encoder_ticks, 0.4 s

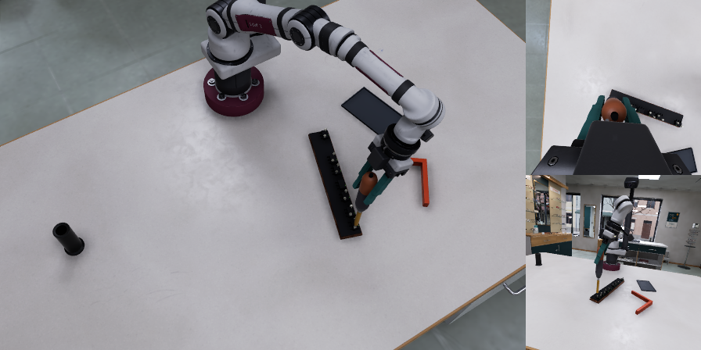R joints -13 55 40 -55 109 71, 530 34 213, -1 -35 -94, -100 6 -1, 32. Camera 888 -409 1184, -44 25 -86, 50 86 -1
1905,2677,2503,1418,3292,2861,32

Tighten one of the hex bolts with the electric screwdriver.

1903,2678,2514,1428,3276,2874,0
